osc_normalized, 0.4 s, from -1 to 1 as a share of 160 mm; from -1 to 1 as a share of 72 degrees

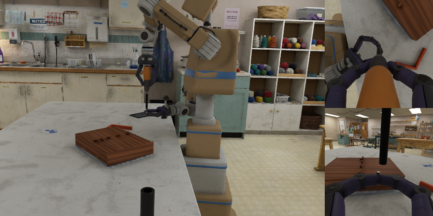R 311 99 137, 77 64 0, 64 -77 0, 0, tips 0 -7 129, 0 6 130. L 309 90 296, 0 0 -100, 99 13 0, 24, tips 0 20 146, 0 -20 146. Base. Camera 85 1533 506, 9 -97 -23, -99 -10 3

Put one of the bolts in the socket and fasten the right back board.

[0.000, 0.000, 0.000, 0.000, 0.000, 0.000, 1.00, 0.000, 0.000, 0.000, 0.000, 0.000, 0.000, -0.016, 0.000, -0.003, -0.001, -0.003, -0.231, 0.86, 0.000, 0.000, 0.000, 0.000, 0.000, 0.000, 0.000, 0.000, 0.000]
